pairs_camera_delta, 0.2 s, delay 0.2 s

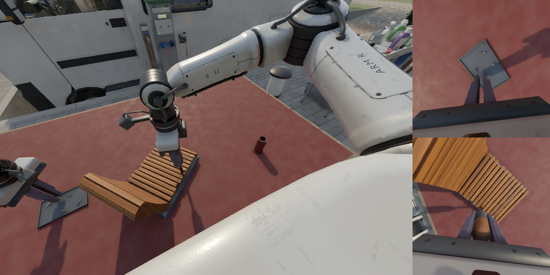R -97 72 472, 0 64 77, -14 -76 63, 33. L -545 214 501, -5 65 76, 7 76 -64, 10. Base. Head -25 50. Camera 554, 0 -64 -77

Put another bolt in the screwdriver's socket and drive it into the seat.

R: position x=+1 y=+4 z=+4 rotation rx=-0.1 ry=+0.2 rz=-0.2 grip=-33 | L: position x=+0 y=+0 z=+0 grip=+1 | base forward=+0 left=+0 turn_left=+0.0
